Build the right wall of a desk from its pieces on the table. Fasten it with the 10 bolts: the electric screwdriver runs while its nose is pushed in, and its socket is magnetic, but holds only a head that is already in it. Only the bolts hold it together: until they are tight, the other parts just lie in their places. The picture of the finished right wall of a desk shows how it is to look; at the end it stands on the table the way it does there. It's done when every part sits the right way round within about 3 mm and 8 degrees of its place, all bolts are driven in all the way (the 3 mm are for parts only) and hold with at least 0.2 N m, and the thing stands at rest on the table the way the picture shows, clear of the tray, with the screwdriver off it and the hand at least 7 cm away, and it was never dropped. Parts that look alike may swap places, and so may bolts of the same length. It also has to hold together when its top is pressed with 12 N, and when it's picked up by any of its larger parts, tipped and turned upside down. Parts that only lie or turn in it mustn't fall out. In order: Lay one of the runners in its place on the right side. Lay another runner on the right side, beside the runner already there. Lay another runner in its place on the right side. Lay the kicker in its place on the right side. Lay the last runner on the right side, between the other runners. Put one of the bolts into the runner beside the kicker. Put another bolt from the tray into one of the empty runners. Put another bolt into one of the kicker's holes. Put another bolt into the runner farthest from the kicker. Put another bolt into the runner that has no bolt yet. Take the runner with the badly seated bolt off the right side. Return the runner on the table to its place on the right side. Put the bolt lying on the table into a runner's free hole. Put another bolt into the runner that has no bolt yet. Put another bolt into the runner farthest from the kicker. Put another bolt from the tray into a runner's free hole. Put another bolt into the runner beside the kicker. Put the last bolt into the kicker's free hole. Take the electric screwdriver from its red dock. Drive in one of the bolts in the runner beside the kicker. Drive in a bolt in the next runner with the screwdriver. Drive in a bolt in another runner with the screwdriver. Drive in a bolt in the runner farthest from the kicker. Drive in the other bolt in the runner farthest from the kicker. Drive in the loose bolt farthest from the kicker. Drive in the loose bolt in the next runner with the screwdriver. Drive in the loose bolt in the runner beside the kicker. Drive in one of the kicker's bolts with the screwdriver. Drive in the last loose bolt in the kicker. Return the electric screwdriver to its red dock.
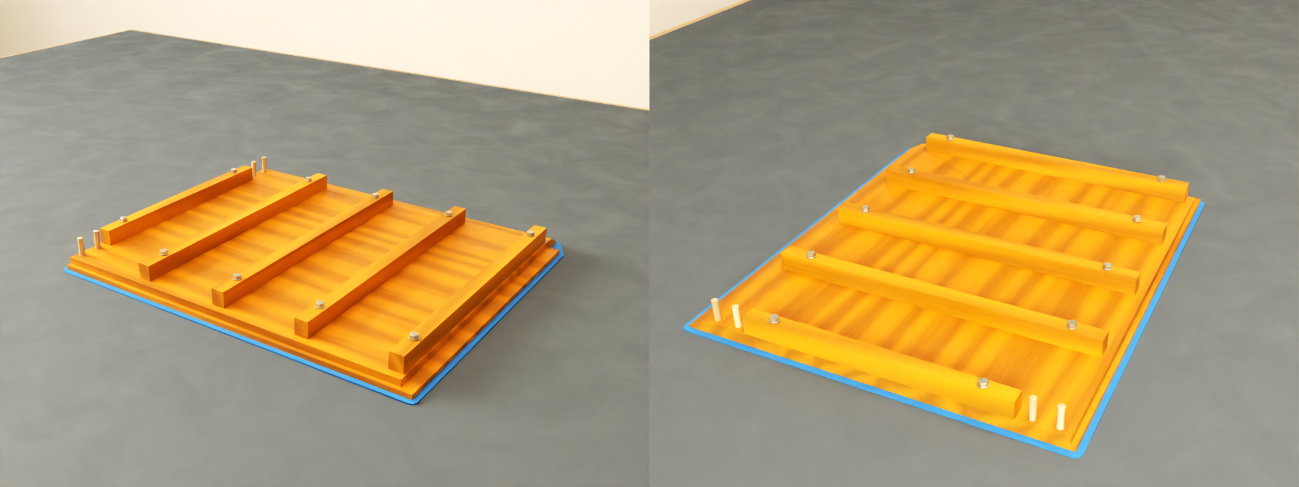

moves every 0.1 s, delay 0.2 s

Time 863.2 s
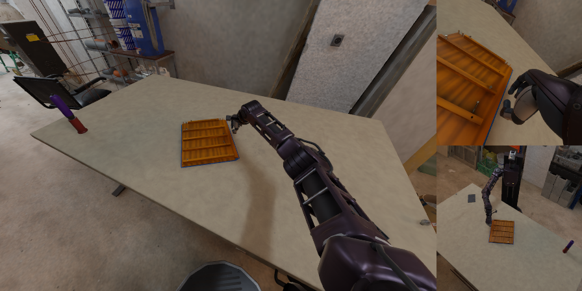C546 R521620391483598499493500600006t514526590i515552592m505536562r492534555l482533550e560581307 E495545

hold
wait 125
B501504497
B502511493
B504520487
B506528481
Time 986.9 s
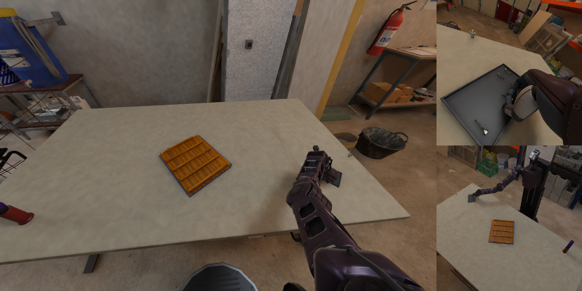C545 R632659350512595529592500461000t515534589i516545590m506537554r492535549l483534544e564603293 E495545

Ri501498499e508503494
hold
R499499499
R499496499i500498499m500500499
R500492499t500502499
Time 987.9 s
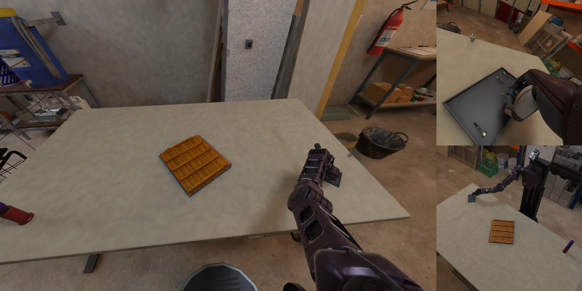C545 R632655350512595529592500461000t515534589i516545591m506537555r492535549l482535544e564604291 E495545

Rt500502499i500498499
hold
Rr500500501
hold
hold
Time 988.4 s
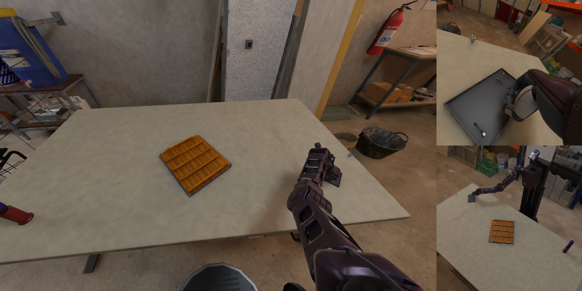C545 R632655350512595529592500461000t515534590i516545591m506537555r492535550l482535545e564604291 E495545

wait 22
R499495499
R499491499
R497486499500499500500
R494482500499498500500
R489482501498494501500
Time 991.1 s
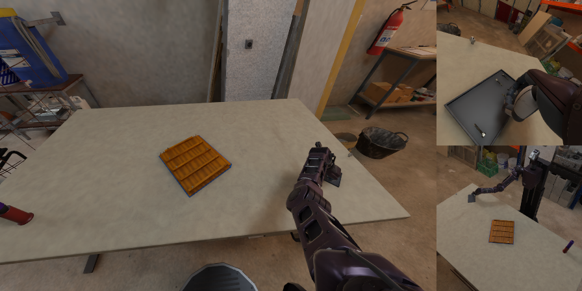C545 R631653350512595529592500461000t515534590i516545591m506537555r492535550l482535545e563605291 E495545

R484484502497491502500
R477488503495488502500
R472493504493484502500
R469496506493482502500t501502500
R469497507493483501500
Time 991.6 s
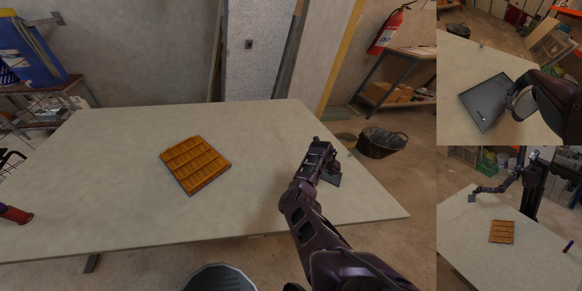C545 R623645351505597524597501476000t515534590i516545591m506537555r492535550l482535545e556608291 E495545

R468498507493483501500
R467498507493482501500
R467497508493482500500t500502499
R468497508493482500500
R468497507493482500500e480498503
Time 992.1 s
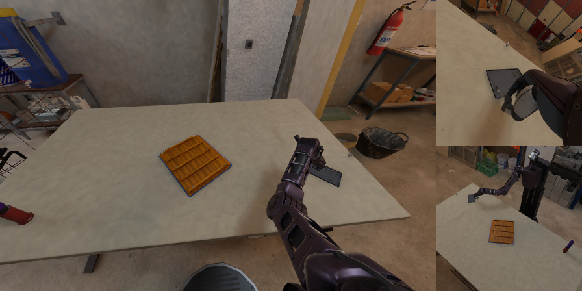C545 R606644355497599511600502509000t516534590i516545591m506537555r492535550l482535545e548611290 E495545

R468497507493483499500
R467496509493483498500e480497504
R468495510493482497500
R470495510493482497500e495500500
R472496509493482497500
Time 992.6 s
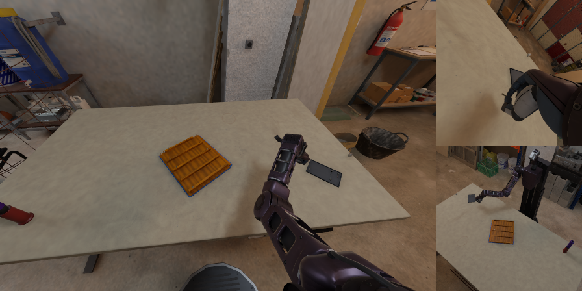C545 R589643360498600497591503541000t515534590i516545591m506537555r492535550l482535545e538610291 E495545

R473498507494482497500
R473499506494483496500
R475499505495483495500e497502497
R477498505495482495500
R479498504495482495500
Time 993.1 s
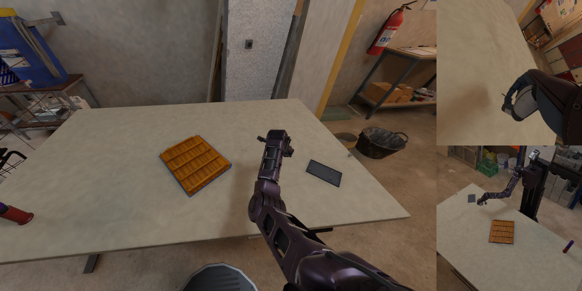C546 R574641364509598485573504568000t515534590i516545591m506537555r492535550l482535545e536610290 E495545

R478498505496482495500e500503497
R478498505496482494500e504504497
R479499505496482494500
R479500505497482494500e502503497
R478500505498482494500
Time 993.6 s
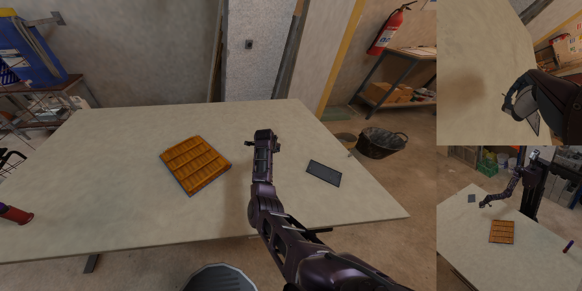C545 R563641367525595482546504588000t515534590i516545591m506537555r492535550l482535545e536612289 E495545

R477500506498482494500
R477501506498482493500
R477501505499482493500
R477501504499482493500
R477500504500482493500
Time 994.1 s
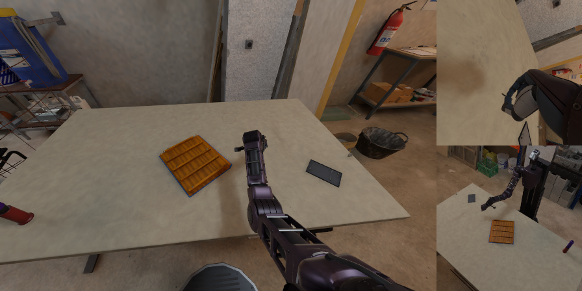C546 R551641372544590490511505599000t515534590i516545591m506537555r492535550l482535545e535613287 E495545

R477500504501482493500
R476499504501482493500
R477499504501482493500
R476499503502482493500e503503497
R476499501502482493500
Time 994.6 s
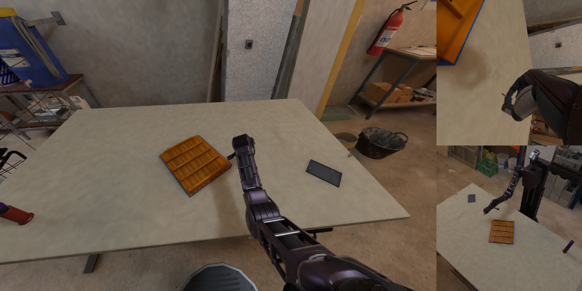C545 R540641375555583506482505598000t515534590i516545591m506537555r492535550l482535545e534615285 E495545

R473500497503483493500
R468500492504483493500e508508491
R462499487505482493500e516508492
R459501482505482493500e512508490
R458501480505483493500e510506491
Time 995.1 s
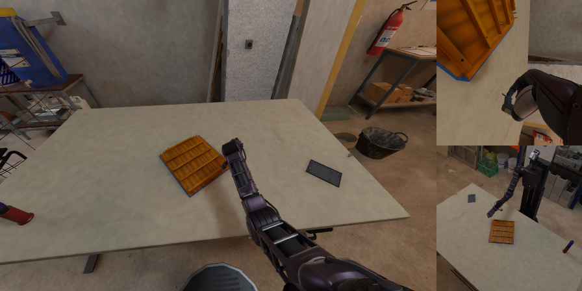C545 R525641374560574529451505587000t515534590i516545591m506537555r492535550l482535545e537618281 E495545

R457499479505483494500
R457500479506483494500
R456501479507482495500t500503498
R456501479507482495500
R456500479508483495500e497504493
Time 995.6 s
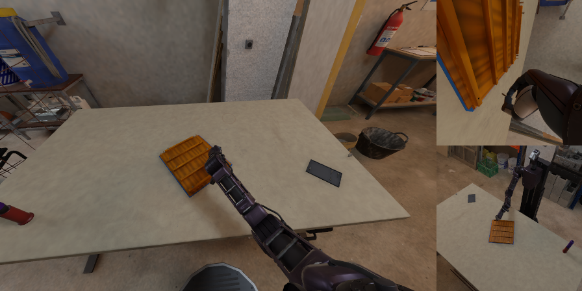C545 R502641365555562556427505568000t515534590i516545591m506537555r492535550l482535545e538622275 E495545

R456500479508483496500t500502499
R456501479508483496500
R459502481508483497500
R461504483508483497500
R467505485507485498500
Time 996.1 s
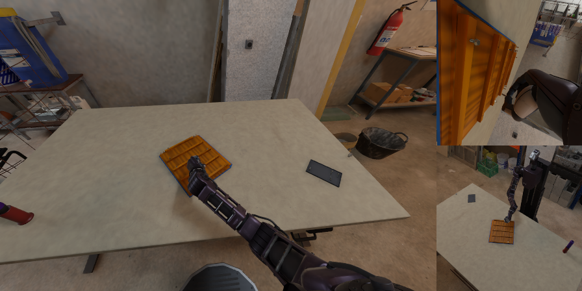C545 R478640355538548579409504541000t515534590i516545591m506537555r492535550l482535545e535624272 E495545

R473504487506488499500
R483503491504492500500
R490503495502496500500
R496503497
R499501499500499500500
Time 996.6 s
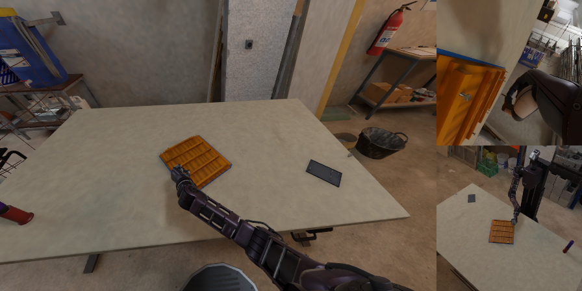C545 R463642349521538590402503521000t515534590i516545591m506537555r492535550l482535545e533624270 E495545

hold
hold
hold
hold
hold
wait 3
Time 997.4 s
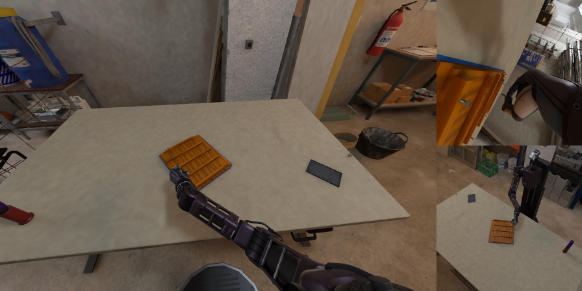C545 R463643349520538590402503520000t515534590i516545591m506537555r492535550l482535545e533624270 E495545

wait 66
R499501499500500499500
R499504498501500498500
R499505498
R499504498
R500502499500500499500
hold
hold
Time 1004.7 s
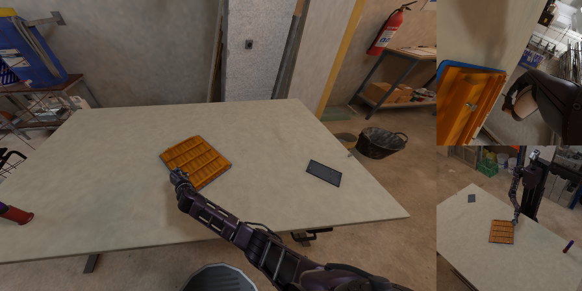C545 R462645348521537591402505520000t515534590i516545591m506537555r492535550l482535545e533625269 E495545

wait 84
R499504500
R499508500
R499509499
R500508499
R500506499
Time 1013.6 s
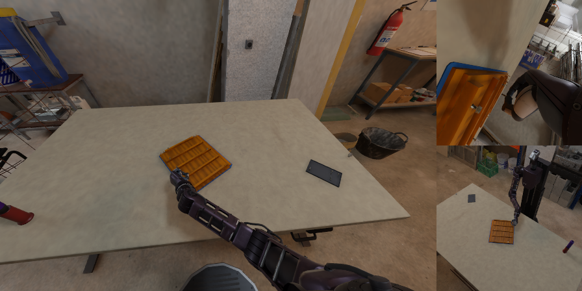C545 R462647348521537591402505520000t515534590i516545591m506537555r492535550l482535545e532625269 E495545

R499504499
hold
R500500500
R500500500
hold
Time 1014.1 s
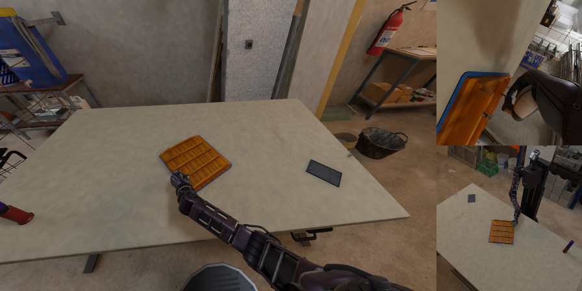C545 R462649348521537591402505520000t515534590i516545591m506537555r492535550l482535545e532625268 E495545

Re495503492
hold
hold
hold
hold
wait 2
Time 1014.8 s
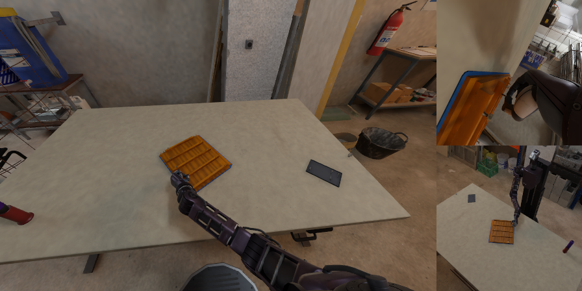C545 R462649348521537591402505520000t515534590i516545591m506537555r492535550l482535545e531626266 E495545

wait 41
R500501500
hold
R500501500
hold
R500501499
R499501499t500501500i500499500
R499501500t500499500i500501500
Rt500497500i500503500
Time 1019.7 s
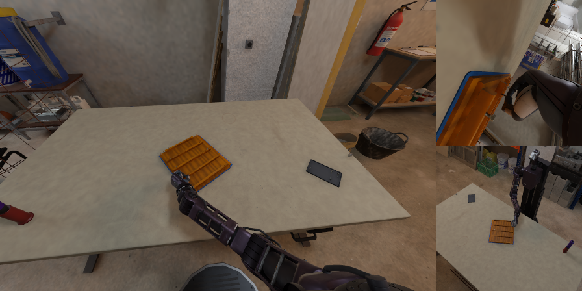C545 R463650348521537591402505520000t515534590i516545591m506537555r492535550l482535545e531626266 E495545

R500500500t500494500i499505500
Rt500494500i499506500m500500503r500499502l500499502
Rt499495500m500500505r500499504l500499503
Rl500499503
Rm499500504r500500503l500499503
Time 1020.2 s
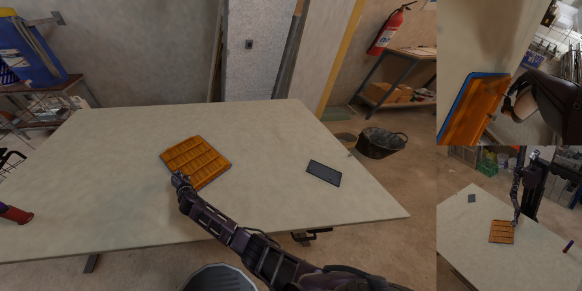C545 R463650348521537591402505520002t515529590i515550591m506537557r492535551l482534546e530626266 E495545

hold
Rr500500501
Rm500500501
hold
Re494502491
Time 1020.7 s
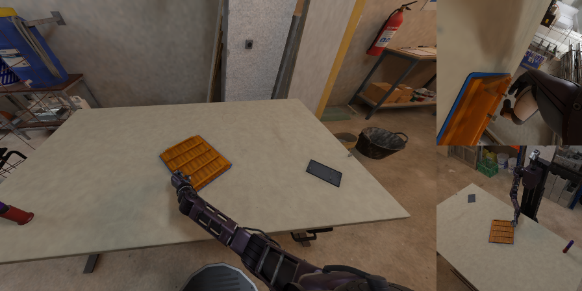C545 R463650348521537591402505520005t514527590i515552591m505537562r492534555l482533550e530626266 E495545

hold
hold
hold
hold
hold
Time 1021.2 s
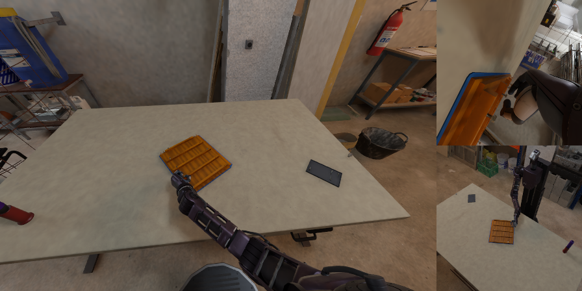C545 R463650348521537591402505520005t514527590i515552591m505537562r492534555l482533550e529626264 E495545

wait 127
R499499499
R499495499
R502491501500501500500e507498508
R508488504499503500500
R515488508497506501500e509497510
R522490512495510501500
R528494516494513502500
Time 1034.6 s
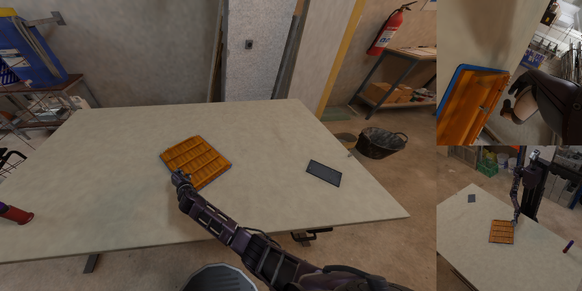C545 R465646349524538589403505523005t514527590i515552591m505537562r492534555l482533550e532625267 E495545

R532496518493515503500
R536498518492517503500
R538499518492518503500
R538499518493517504500
R537498518493517505500e508494515
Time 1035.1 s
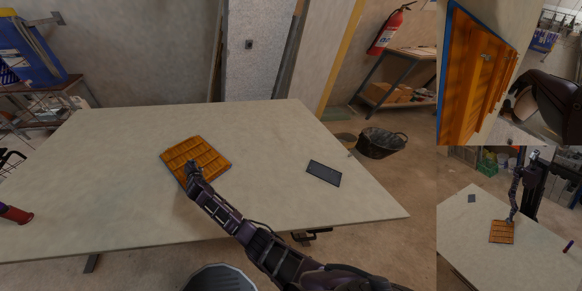C545 R483644358543550575412505548005t514527590i515552591m505537562r492534555l482533550e534624270 E495545

R537498519493518505500
R537499521494518505500e505491517
R536499520494518506500t500499500i500501500
R536497519495517506500
R536497516495517507500
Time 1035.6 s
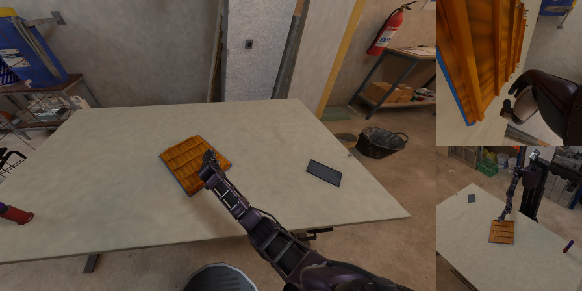C545 R504644367558563551431505573005t514527590i515552591m505537562r492534555l482533550e537620278 E495545

R534498512495517507500
R533498508496517507500
R532497502497518507500
R531496498497518507500
R529498494498517507500
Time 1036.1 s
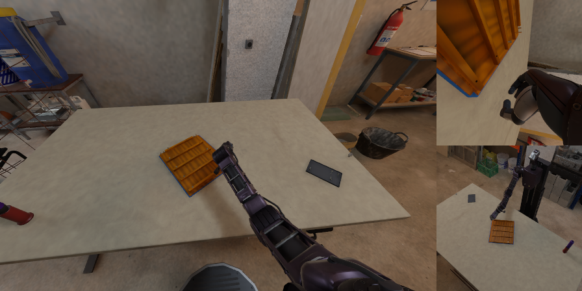C546 R524644373561575525458505590007t514526590i515553591m505537562r492534555l482533550e538617283 E495545

R529500492498517507500
R530501491499518508500
R530499491499518508500
R530497491500517507500
R530496491500517507500
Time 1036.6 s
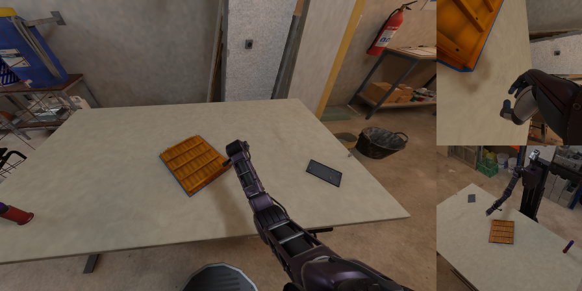C545 R540644369553585503489504599007t514526590i515553591m505537562r492534555l482533550e541617283 E495545

R531496492500518508500e495501498
R530497492501518508500e486501498
R529498491502518507500e486501498
R529499490502517506500e490500499
R529500490502517506500
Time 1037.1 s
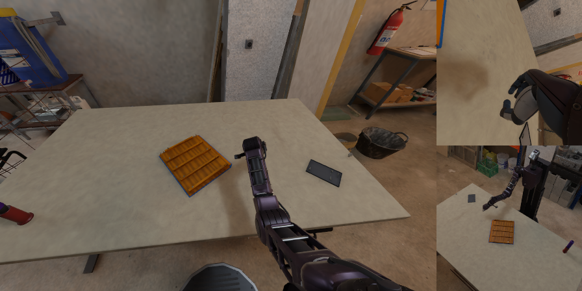C545 R556643364538592488521504598007t514526590i515553591m505537562r492534555l482533550e539618282 E495545

R528500490503517507500e497499501
R529500491504517507500
R528499490504518506500e500498502
R530498489504518505500
R530499489505517506500e503499502
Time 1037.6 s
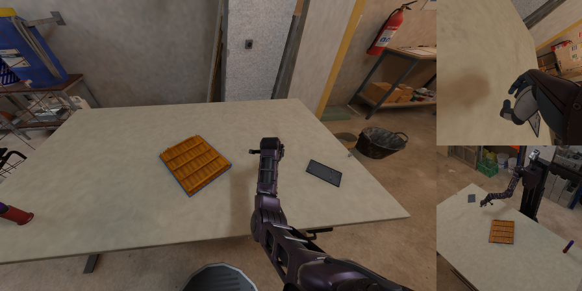C545 R572643359520597484550504586007t514526590i515553591m505537562r492534555l482533550e538617282 E495545

R530499489506517505500
R529499489506517505500
R530500490506518505500
R530501492506517504500
R530502491506517503500
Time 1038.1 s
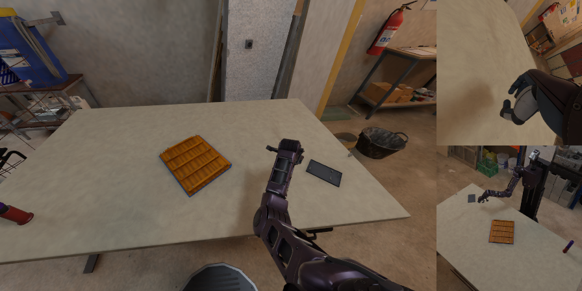C545 R588643353505599490575503566007t514526590i515553591m505537562r492534555l482533550e541617283 E495545

R530502490507517503500
R530502490507517503500
R530501491507517502500
R531500491508518502500
R531500490508518501500
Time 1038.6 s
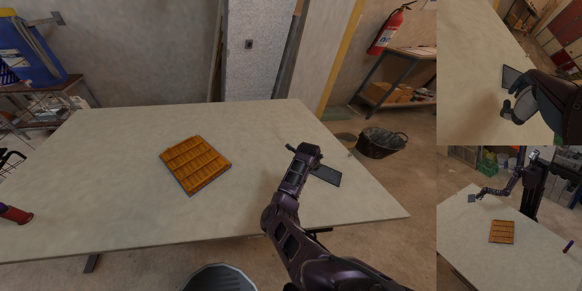C545 R604645349497600502592502539007t514526590i515553591m505537562r492534555l482533550e547616284 E495545

R531500490507517501500
R530501491507517501500
R531501491508517499500
R530502491508517499500
R529502492507516499500
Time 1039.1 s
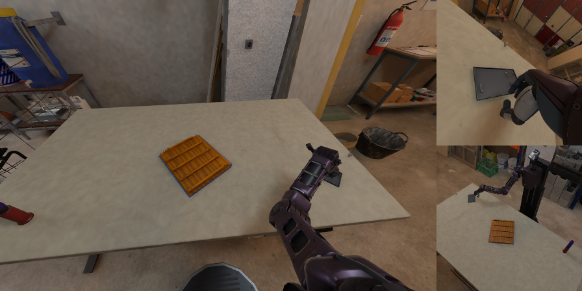C545 R622645345498598518600501507007t514526590i515553591m505537562r492534555l482533550e554613286 E495545

R527504493507515499500
R521509493506512498500
R514512494504508498500
R507514496502505499500
R503513498
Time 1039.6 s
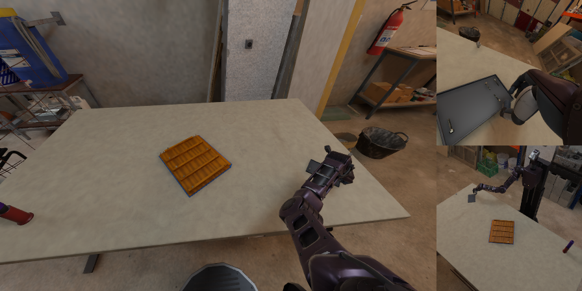C545 R636649341506595529598500481007t514526590i515553591m505537562r492534555l482533550e560611286 E495545

R500511499
R498507499
hold
R499500499
hold
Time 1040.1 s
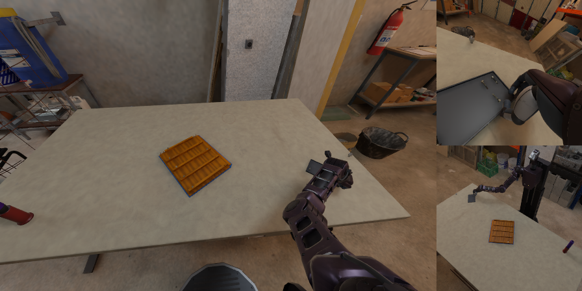C545 R637655341507595530597500478007t514526590i515553591m505537562r492534555l482533550e561612285 E495545

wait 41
R499499500
R499500501500501500500
R499501502
R499502503500502500500
R499501503
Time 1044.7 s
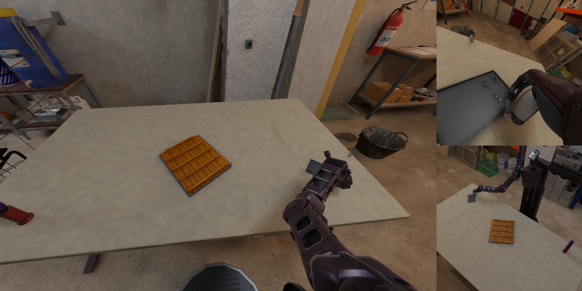C545 R637655341507595530597500477007t514526590i515553591m505537562r492534555l482533550e562611286 E495545

R499500504500502500500
R499501504
R500502504500502499500
R500502504500502499500
R499502504501502500500
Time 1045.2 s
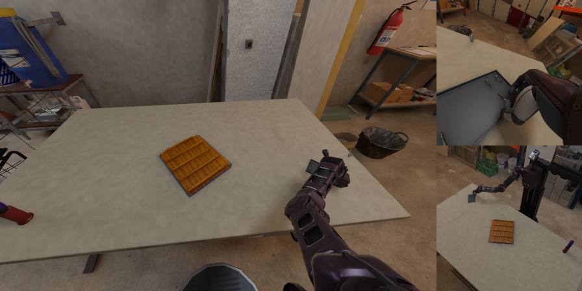C545 R637656344509595530596500473007t514526590i515553591m505537562r492534555l482533550e563609287 E495545

R499503503
R499503501
R500502500
R500502500
hold
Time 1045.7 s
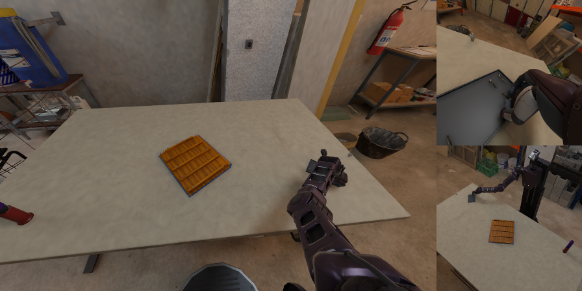C545 R638658345509595530596500472007t514526590i515553591m505537562r492534555l482533550e565607288 E495545

hold
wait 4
R500500498
R500501498
hold
R499500499
